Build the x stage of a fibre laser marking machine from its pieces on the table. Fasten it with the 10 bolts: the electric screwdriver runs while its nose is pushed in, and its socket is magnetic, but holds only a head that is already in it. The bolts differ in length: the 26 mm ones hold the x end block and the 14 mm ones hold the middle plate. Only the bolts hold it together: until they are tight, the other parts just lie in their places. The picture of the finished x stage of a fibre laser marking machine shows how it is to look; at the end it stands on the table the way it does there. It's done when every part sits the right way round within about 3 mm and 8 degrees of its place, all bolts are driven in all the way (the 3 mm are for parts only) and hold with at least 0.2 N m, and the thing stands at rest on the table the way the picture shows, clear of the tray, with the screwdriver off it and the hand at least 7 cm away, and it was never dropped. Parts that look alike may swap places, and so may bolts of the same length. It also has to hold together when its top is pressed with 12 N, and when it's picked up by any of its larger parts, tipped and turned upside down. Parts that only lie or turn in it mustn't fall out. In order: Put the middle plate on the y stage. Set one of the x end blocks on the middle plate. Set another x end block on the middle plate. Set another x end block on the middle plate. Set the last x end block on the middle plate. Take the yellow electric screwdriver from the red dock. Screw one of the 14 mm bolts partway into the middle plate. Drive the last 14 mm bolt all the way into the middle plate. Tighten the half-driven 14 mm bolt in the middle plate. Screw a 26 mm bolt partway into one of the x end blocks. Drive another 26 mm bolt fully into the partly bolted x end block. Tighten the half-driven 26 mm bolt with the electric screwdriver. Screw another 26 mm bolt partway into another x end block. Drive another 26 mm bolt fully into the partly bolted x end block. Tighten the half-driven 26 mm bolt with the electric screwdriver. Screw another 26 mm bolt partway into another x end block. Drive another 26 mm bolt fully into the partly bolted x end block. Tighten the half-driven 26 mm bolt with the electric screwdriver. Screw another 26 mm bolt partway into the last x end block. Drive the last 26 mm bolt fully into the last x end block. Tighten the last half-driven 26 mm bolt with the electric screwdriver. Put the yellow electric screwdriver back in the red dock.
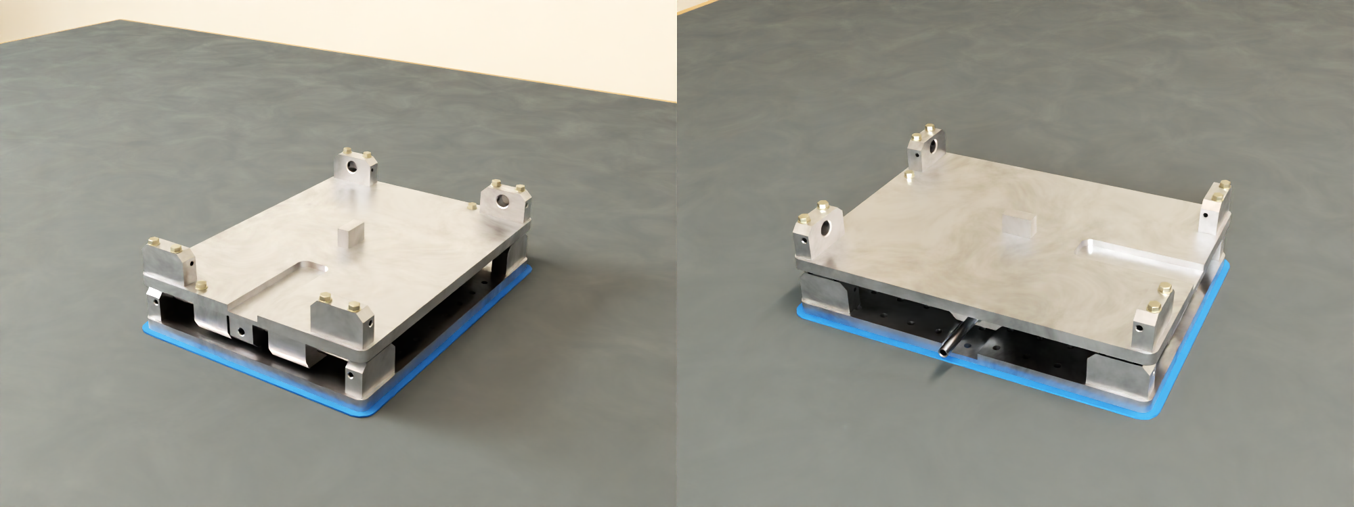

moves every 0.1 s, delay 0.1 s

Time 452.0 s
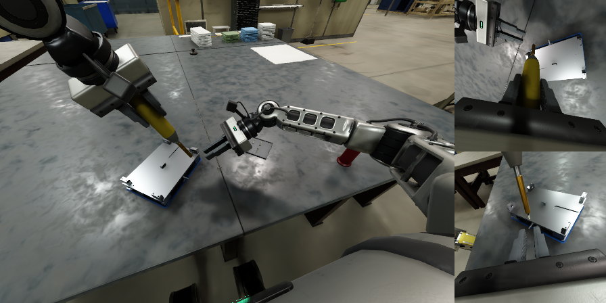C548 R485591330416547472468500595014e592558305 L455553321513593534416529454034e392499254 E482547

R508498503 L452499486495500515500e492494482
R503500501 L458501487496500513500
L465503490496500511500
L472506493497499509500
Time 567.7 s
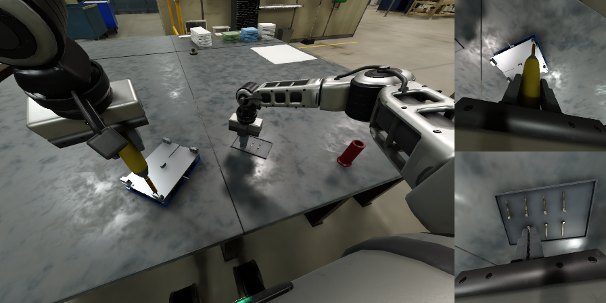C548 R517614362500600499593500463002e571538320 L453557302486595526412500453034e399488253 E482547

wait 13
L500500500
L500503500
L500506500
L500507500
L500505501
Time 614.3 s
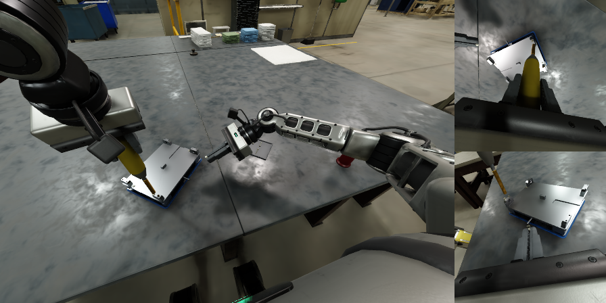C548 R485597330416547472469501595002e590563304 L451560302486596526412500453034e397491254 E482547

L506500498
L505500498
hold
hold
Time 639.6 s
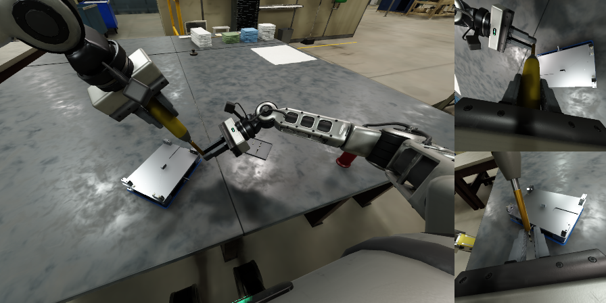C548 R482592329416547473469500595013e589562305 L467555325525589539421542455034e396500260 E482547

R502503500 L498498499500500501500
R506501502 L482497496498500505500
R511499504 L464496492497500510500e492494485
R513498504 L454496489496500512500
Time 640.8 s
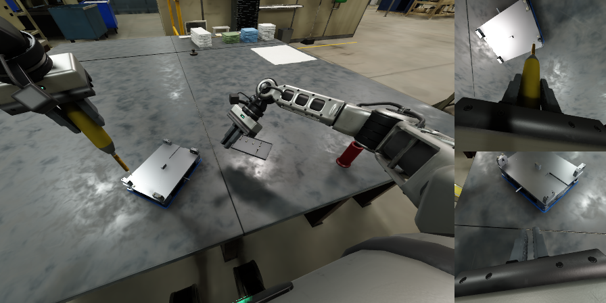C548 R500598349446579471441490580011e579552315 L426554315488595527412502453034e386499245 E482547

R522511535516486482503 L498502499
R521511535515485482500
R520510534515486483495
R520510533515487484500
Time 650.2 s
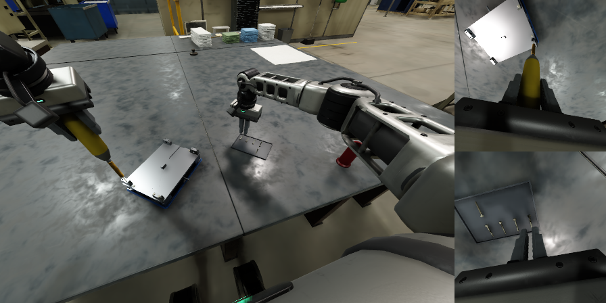C548 R518610378500600500411500546009e561545321 L425557314486595527412500453034e386499245 E482547

L500501500
L500501500
hold
hold
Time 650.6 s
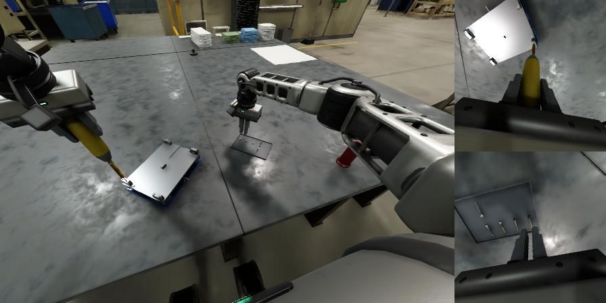C548 R518610378500600500411500546009e561545321 L425558314486595527412500453034e386499245 E482547

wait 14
L500501499
L500504499
L500506500
L500505500
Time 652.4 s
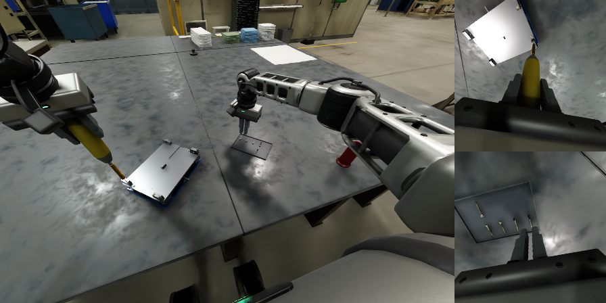C548 R518610378500600500411500546009e561545321 L425560314486595527412500453034e386500245 E482547

L500504500
L500503500
L500503500
hold
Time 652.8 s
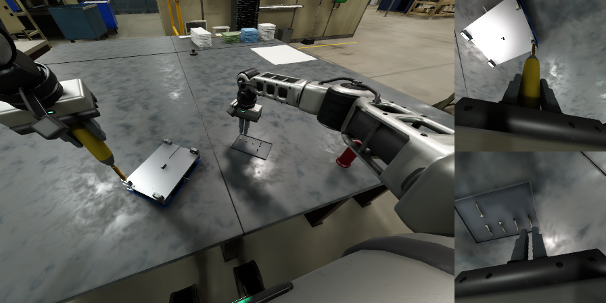C548 R518610378500600500411500546009e561545321 L425562314486595527412500453034e386501245 E482547

L500501499
hold
L500500500
hold
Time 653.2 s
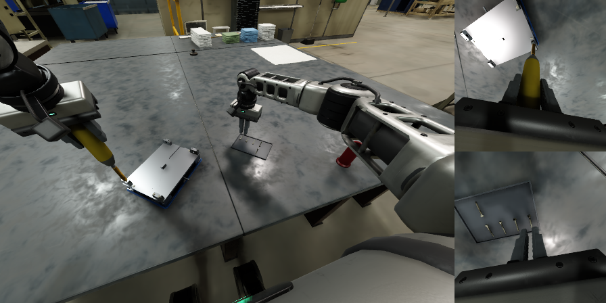C548 R518610378500600500411500546009e561545321 L425562314486595527412501453034e385501245 E482547

hold
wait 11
R499502498
R497506496500502500500 L500502500
R497509495 L500504500
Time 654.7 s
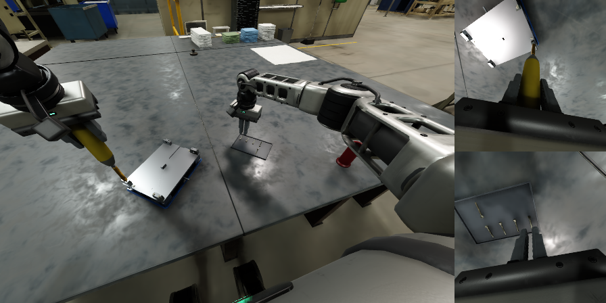C548 R517611377500600500412500547009e561546321 L425562314486595527412500453034e385501246 E482547

R497509495500502500500 L500505500
R498507497 L500505500
R499506498
R499506499
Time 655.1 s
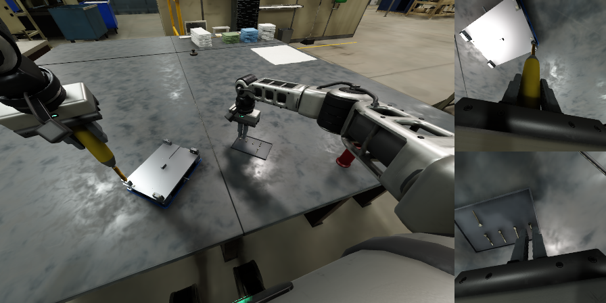C548 R516614376500600500413500549009e561548321 L425563314486595527412500453034e385501246 E482547

R500505500
R500504500
hold
hold
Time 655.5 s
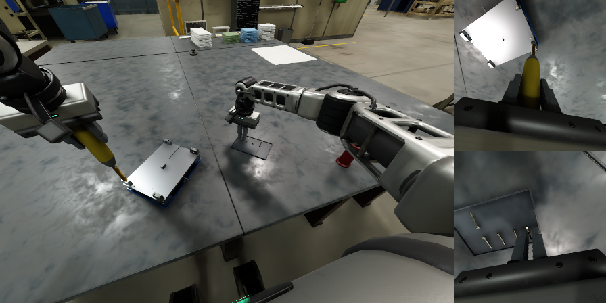C548 R516616376500600500413500549009e561548321 L425563314486595527412500453034e385501246 E482547

hold
hold
hold
hold
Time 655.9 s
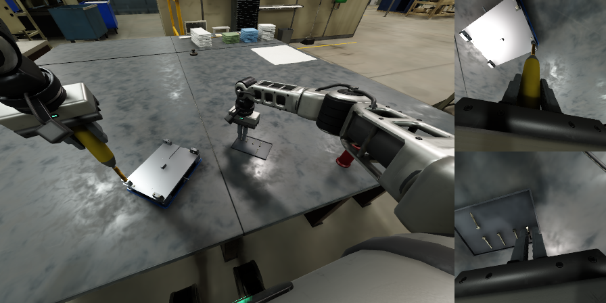C548 R516616376500600500413500549009e561548321 L425563314486595527412500453034e385501246 E482547

hold
L500504500
hold
hold
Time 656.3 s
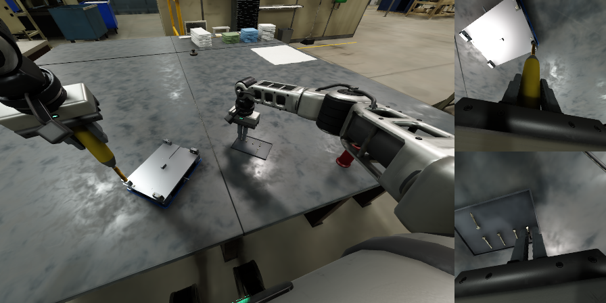C548 R516616376500600500413500549009e561548321 L425563314486595527412500453034e385501246 E482547

hold
hold
hold
hold
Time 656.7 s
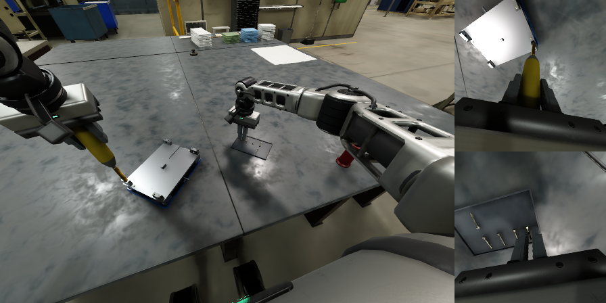C548 R516616376500600500413500549009e561548321 L425563314486595527412500453034e385501246 E482547

hold
hold
hold
L500502500
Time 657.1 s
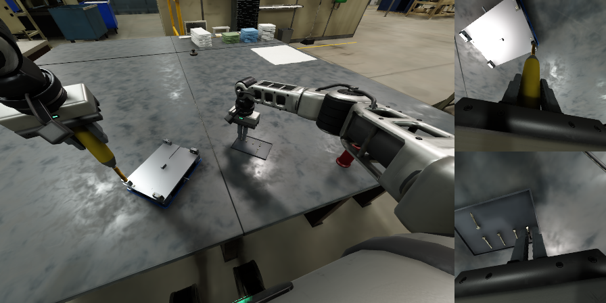C548 R516616376500600500413500549009e561548321 L425563314486595527412500453034e385501246 E482547

L500499500
L500498500
hold
hold
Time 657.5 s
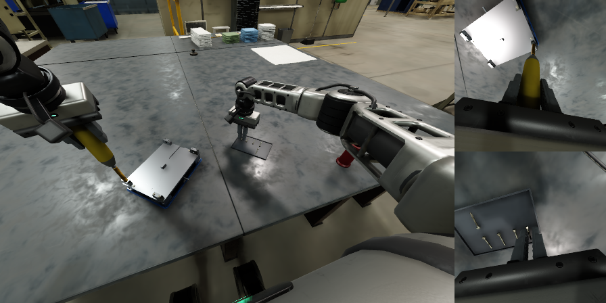C548 R516616376500600500413500549009e561548321 L425563314486595527412500453034e385501246 E482547

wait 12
R500501500499501500491
R499501500
R499502501500500500500
hold
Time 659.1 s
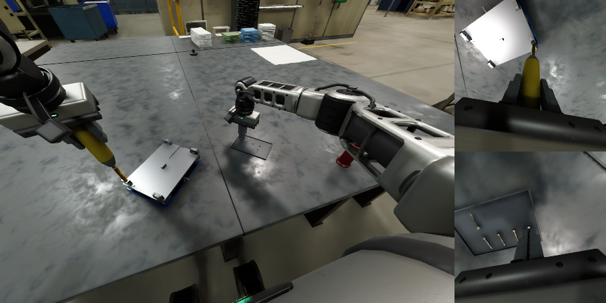C548 R516616376500600499413500549002e560548321 L425563314486595527412500453034e385501246 E482547

hold
hold
hold
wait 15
R498497498499501501500 L500498500
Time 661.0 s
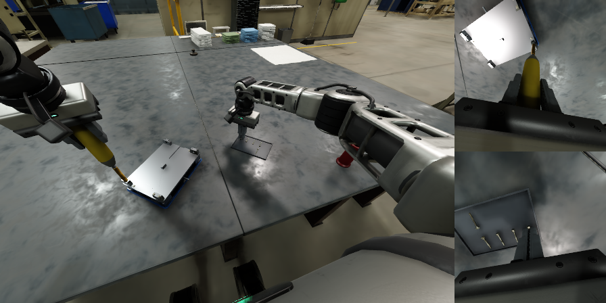C548 R516616376500600500413500549002e560548321 L425563314486595527412500453034e385501246 E482547

R497489494498502503500 L500495500
R493483488495505507500 L500491500
R488483480491508511500 L500487500
R484488473488510513500 L504486501500500499500
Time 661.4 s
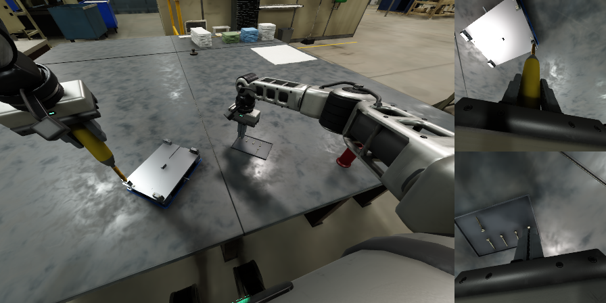C548 R514611372492600494416496554002e565547320 L425560314486595527412500453034e386500245 E482547

R482490469487512515500 L510485503501500497500e505492501
R480489468486513517500 L520485506502500494500
R479489467485514518500 L532488509504500491500
R479490467485514519500 L541493511505500489500
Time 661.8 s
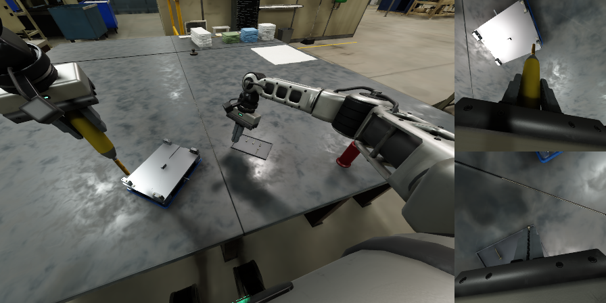C548 R505606359467592479429490570002e574551317 L432555316493596528412507453034e388498247 E482547

R479489467485514519500 L547496512505500487500e510499515
R479489467485514519500e523513486 L549497512505500485500
R479489468485514518500 L548498512505500485500
R480489470485513517500 L544500511504500487500
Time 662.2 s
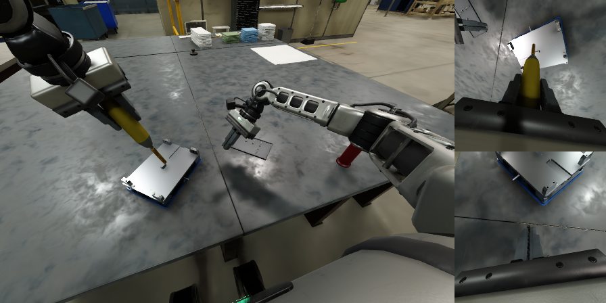C548 R496601344438573471449491585002e584557310 L452553321512593535416528454034e392498254 E482547

R481489472486512517500 L539503510503500489500
R482492475488511515500 L527504507503500493500
R482497479491508511500 L512501503502500497500
R486499486495505506500 Le501498499
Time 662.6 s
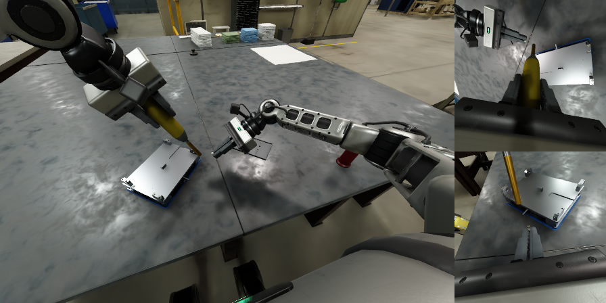C548 R488597333419550471466498594002e589563304 L466555325524589539420541455034e396500260 E482547

R493500494
hold
hold
hold
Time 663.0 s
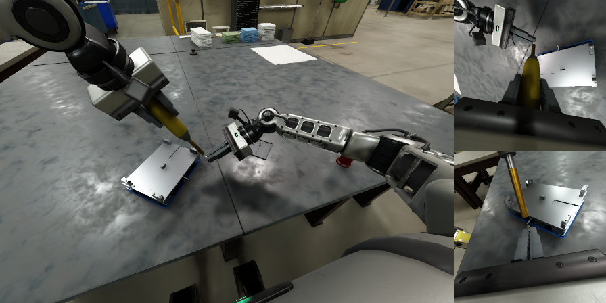C548 R485597330416547472469500595002e590564304 L466554325524589539421541455034e396499259 E482547

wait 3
R500500499500500501500
hold
R500500500
hold
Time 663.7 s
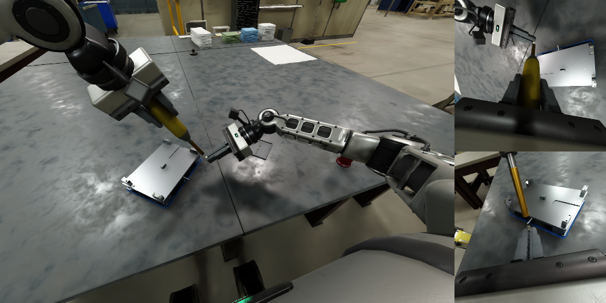C548 R485597330416546472469500595002e590564303 L466554325524589539421541455034e396499259 E482547

hold
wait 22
R500500500500500500507
R499498500
R497495499
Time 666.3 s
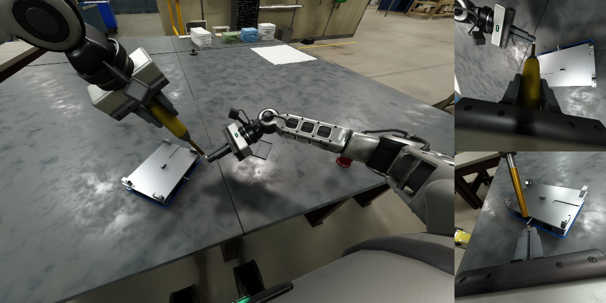C548 R485597330416546472469500595002e589564304 L466554325524589539421541455034e396499259 E482547

R496493498
R496493498
R497494499
R498494499
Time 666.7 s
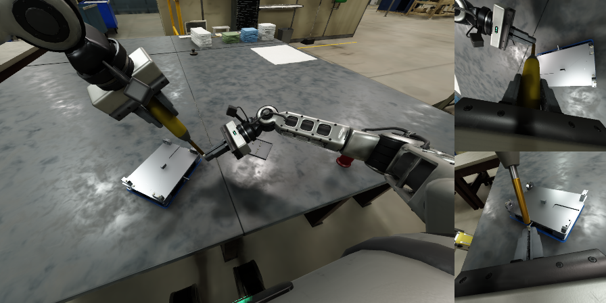C548 R483594330416546472469500595002e589563304 L466554325524589539421541455034e396499259 E482547

R499495499
R499496500
R498496500
R497494499
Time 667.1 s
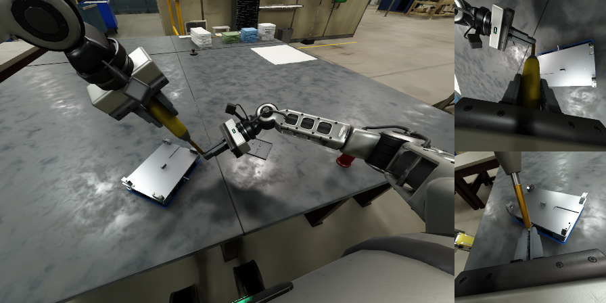C548 R483592329416547473469500595002e589563305 L466554325524589539421541455034e396499259 E482547

R497493498
R496492499
R496492499
R497494499
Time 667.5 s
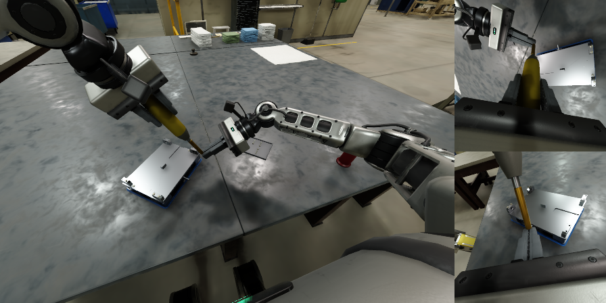C548 R482591329416547472469500595002e589562305 L466554325524589539421541455033e396499259 E482547

hold
hold
R499499499
R501503500
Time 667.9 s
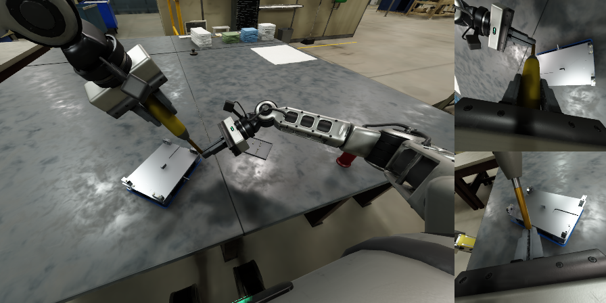C548 R482591329416547473469500595001e589562305 L466554325524589539421541455034e396499259 E482547

R501503500
hold
L501500500500500499500
hold
hold
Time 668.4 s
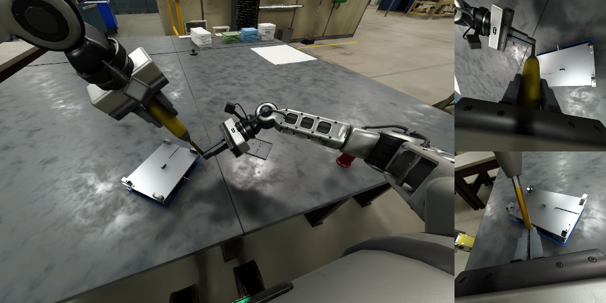C548 R482592329416546472469500595002e589563305 L466554325524589539421541455034e396499259 E482547

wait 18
R499500500500500500514
R499500500500500500511
hold
L499499500
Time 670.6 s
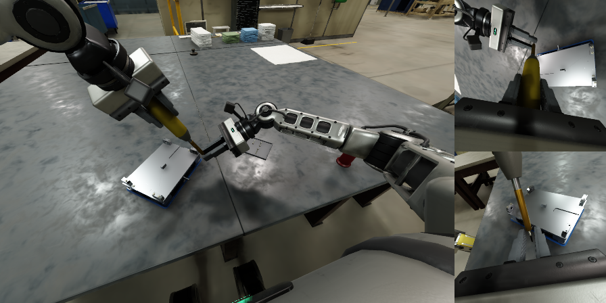C548 R482592329416546472469500595013e589563305 L467555325524589539421542455034e396500259 E482547

hold
R501502500
R503502501 L494498499500500502500
R508500502 L475497496498500507500
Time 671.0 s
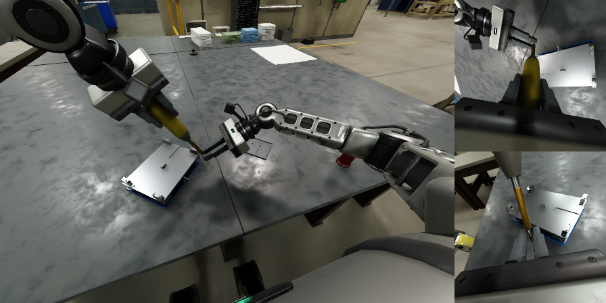C548 R483592329416546472469500595013e589563305 L465555325523589539420540455034e396499259 E482547

R512498503 L457496493497500510500
R512497504 L450496491496500512500e488495481
R514499508502498498500 L450496491496500513500
R520505517508493491500 L450496491496500513500
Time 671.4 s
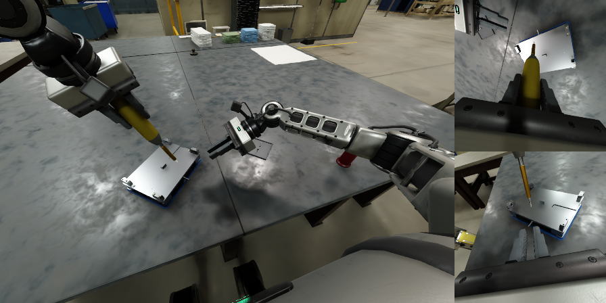C548 R488592332417548472468499595013e591562304 L445554321507594534414523454034e391498252 E482547

R523510526513487485500 L451497491496500513500
R524512530514485482500 L455498492496500512500e493498486
R525512531515486481503 L461500493497500510500
R525512532516486482500 L471503494498500508500
